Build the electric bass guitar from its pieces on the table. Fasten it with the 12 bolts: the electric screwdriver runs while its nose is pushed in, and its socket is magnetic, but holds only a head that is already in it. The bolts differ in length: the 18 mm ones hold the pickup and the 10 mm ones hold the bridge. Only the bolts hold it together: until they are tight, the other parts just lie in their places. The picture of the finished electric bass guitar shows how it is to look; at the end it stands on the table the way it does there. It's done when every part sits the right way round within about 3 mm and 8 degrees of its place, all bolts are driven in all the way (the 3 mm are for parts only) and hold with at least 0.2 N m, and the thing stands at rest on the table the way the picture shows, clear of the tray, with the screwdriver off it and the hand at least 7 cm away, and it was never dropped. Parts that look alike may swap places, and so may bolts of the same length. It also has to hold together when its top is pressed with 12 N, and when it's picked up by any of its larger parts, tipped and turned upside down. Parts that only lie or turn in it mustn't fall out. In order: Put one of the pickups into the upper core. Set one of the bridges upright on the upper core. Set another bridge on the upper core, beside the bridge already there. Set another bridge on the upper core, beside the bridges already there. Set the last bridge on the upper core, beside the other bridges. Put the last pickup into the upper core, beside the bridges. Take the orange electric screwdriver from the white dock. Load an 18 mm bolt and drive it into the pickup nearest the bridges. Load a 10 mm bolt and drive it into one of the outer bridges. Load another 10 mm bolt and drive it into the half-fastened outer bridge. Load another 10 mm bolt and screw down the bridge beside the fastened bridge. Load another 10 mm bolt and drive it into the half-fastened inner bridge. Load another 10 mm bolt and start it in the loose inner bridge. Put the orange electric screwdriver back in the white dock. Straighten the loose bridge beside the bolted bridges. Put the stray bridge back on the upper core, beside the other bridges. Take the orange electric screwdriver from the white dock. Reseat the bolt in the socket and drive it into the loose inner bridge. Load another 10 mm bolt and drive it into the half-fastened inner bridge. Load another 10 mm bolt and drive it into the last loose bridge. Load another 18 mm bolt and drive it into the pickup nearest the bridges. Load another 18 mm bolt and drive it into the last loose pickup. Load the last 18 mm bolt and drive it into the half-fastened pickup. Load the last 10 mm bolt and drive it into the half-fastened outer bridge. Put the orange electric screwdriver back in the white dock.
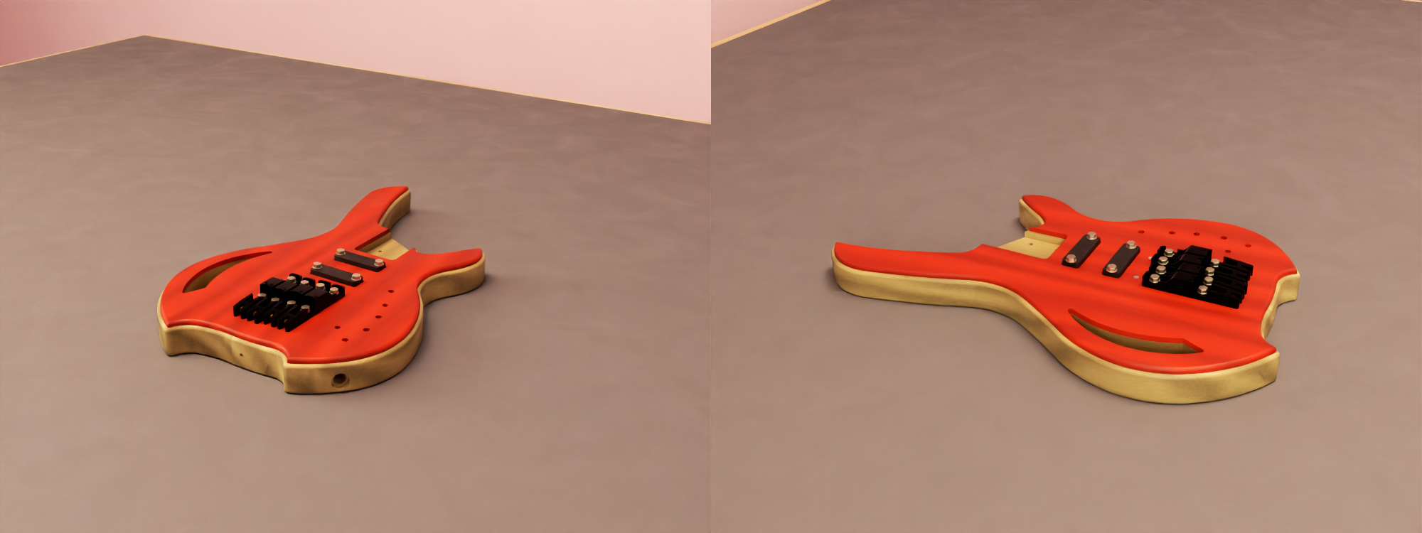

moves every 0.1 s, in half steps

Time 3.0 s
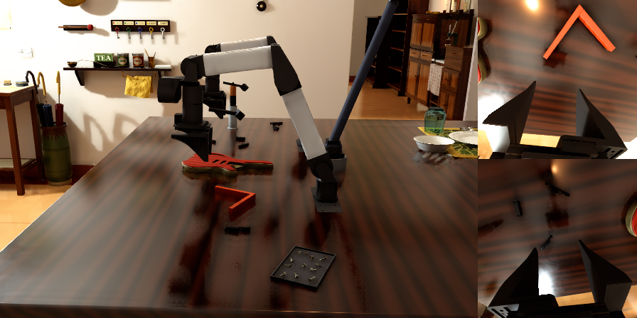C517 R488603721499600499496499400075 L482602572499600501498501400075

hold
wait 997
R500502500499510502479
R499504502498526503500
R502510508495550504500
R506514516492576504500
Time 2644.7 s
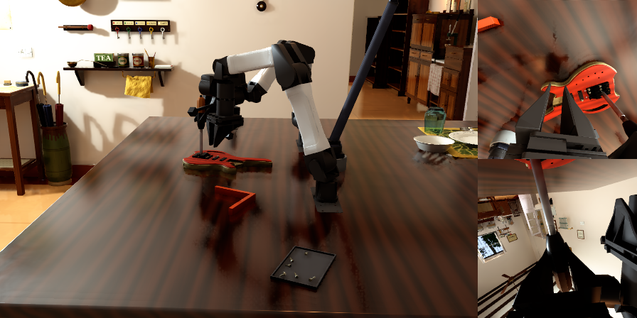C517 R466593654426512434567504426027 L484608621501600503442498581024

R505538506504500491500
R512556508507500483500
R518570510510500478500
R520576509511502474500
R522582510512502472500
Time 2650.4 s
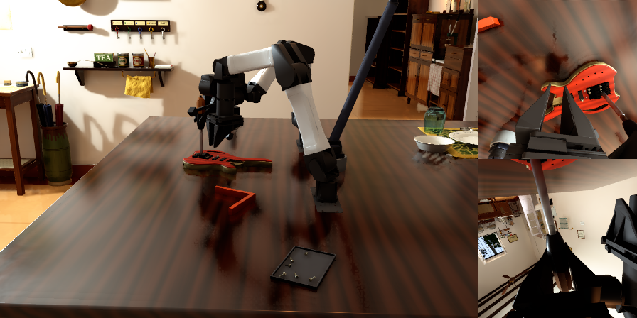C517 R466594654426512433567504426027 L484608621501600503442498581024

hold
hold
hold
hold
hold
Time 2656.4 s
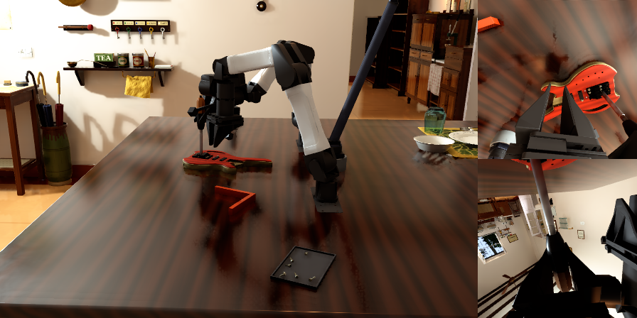C517 R466594654426512433567504426027 L484608621501600503442498581024

R514564507511502481500
R520578509512502476500
R522584510514502473500
R524586512515502471500
R521584512
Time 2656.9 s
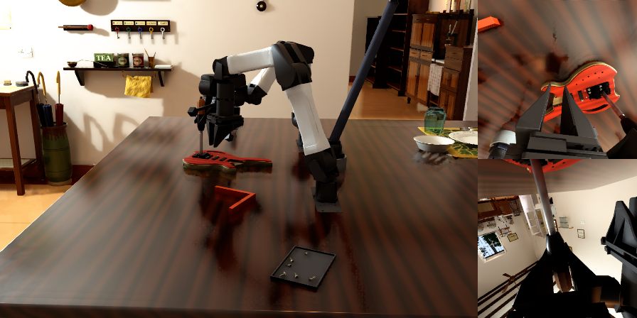C517 R467596654426512434567504426027 L484608621501600503442498581024

hold
R519580511516500470500
hold
hold
hold
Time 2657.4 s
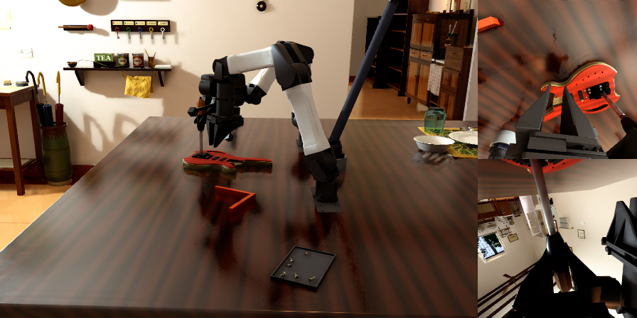C517 R466596654426513434567503426027 L484608621501600503442498581024

hold
hold
R521578512
hold
hold
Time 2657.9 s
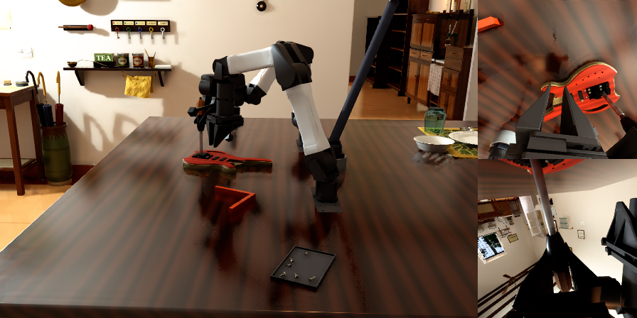C517 R466596654426513433567503426027 L484608621501600503442498581024

hold
hold
hold
hold
R522578510
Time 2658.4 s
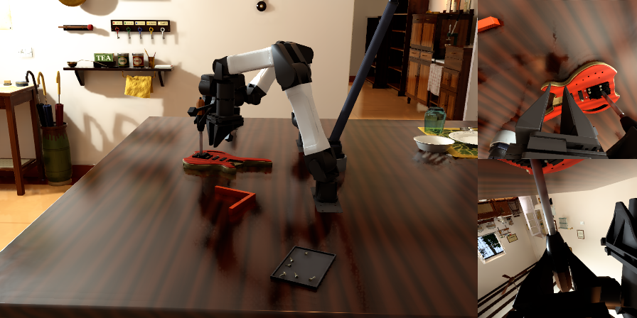C517 R466596654427513433568504426027 L484608621501600503442498581024

hold
hold
hold
hold
hold
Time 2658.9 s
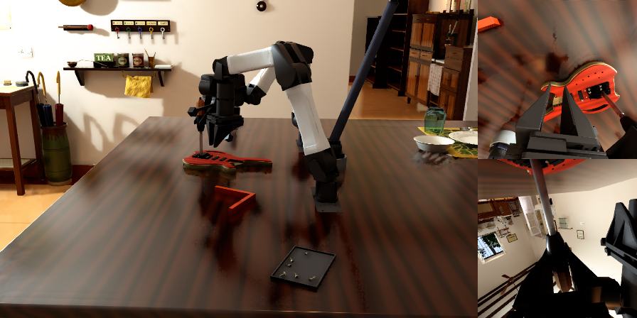C517 R466596653427513433568504427027 L484608621501600503442498581024

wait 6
R521574512
R520564514513502475500
R515546510510502478500
R507524507506502487500
R501506506505502493500
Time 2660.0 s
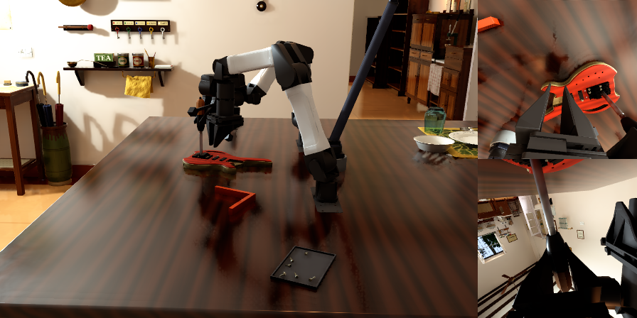C517 R466596654427512433568504426027 L484608621501600503442498581024

R498496503501502498500
R496490502500502500500
R496492502
hold
R497494501
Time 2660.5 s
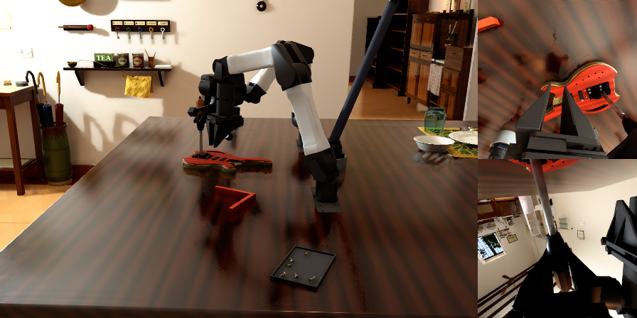C517 R466594654426512433567504426027 L484608621502600503442498581024

hold
hold
hold
hold
hold
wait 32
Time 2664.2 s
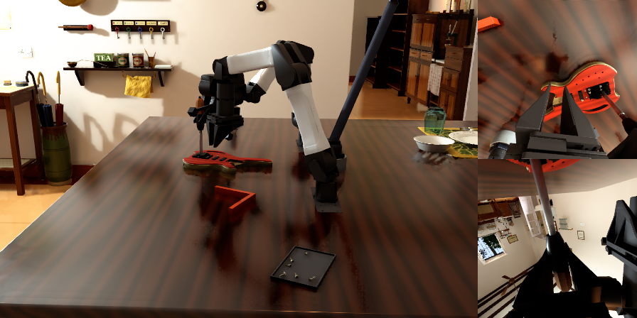C517 R466594654426513433567504426027 L484608621502600503442498581024

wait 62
R499492502499500504500
R497486501
R496476499496500509500
R493460495494500515500
R493448493492500519500
R493442493491498520500
R492438494492496522500
R492438494492494522500
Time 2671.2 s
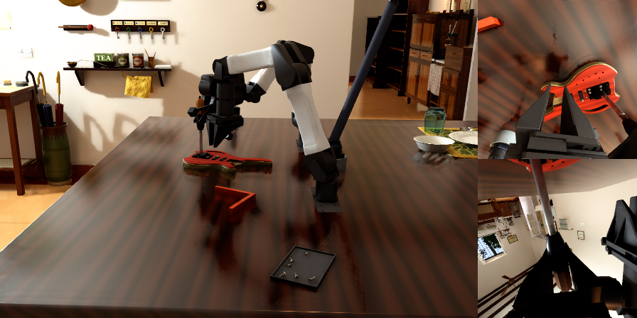C517 R466593654426512433567504426027 L484608621502600503442498581024

R496440492494492520500
R497448493494490515500
R498456496495490514500
R497460498
R497466498
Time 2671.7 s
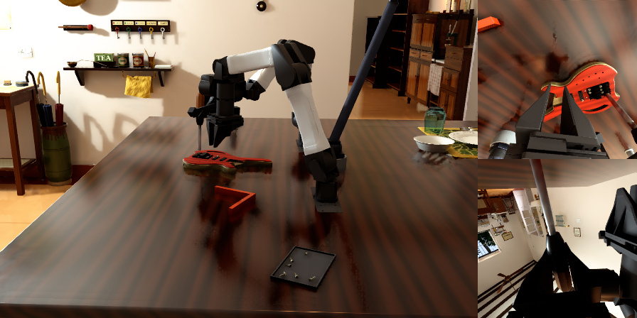C517 R465589654428508431570506429027 L484608621502600503442498581024

hold
hold
hold
hold
R497474498
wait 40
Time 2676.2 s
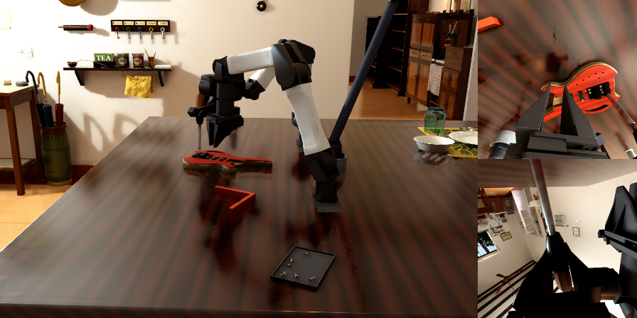C517 R465588654429508430571506429027 L484608621502600503442498581024

hold
hold
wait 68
L503500499501502498490
L501500491500490500500
L500498476503474502500
